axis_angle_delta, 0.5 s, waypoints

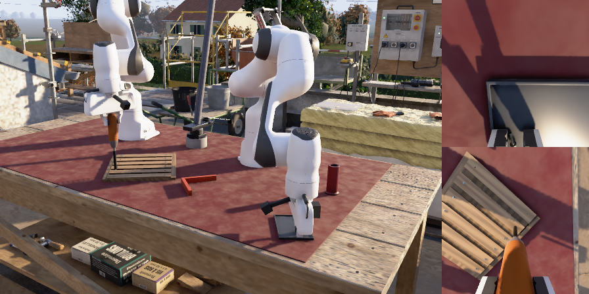R 507 -12 974, 1 7 -100, 99 -17 0, 34. L 571 770 778, 0 0 -100, -85 -53 0, 16. Camera 1626 1195 1341, -80 -52 -28, -55 84 1

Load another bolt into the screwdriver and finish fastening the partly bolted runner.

right position: 0.0 0.0 0.0; rotation: 0.70 0.70 0.13 0.1; gripper: 2.5
left position: 0.0 0.0 -0.2; rotation: 0.12 -0.74 -0.67 0.1
